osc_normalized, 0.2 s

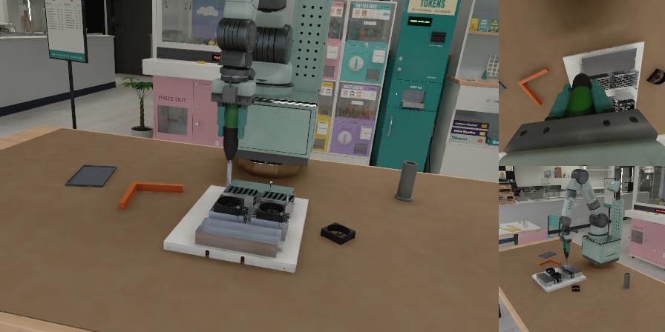R 286 -63 181, 0 0 -100, 1 100 0, 37. Camera 1210 152 428, -93 -17 -33, -20 98 7

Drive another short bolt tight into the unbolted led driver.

[0.000, 0.000, -0.004, 0.000, 0.000, 0.000, 0.99]
